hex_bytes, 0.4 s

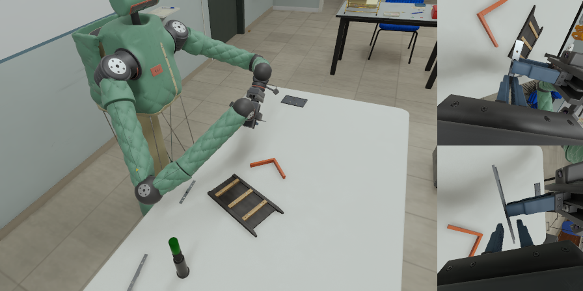R 120 777 1087, 33 71 62, 33 -70 63, 29. L 97 773 1118, -30 75 -59, -36 -66 -66, 7. Camera 1011, -5 65 76, 100 8 0

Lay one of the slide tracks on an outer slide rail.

8037F87CF800800800AC9800800800800800800FFF
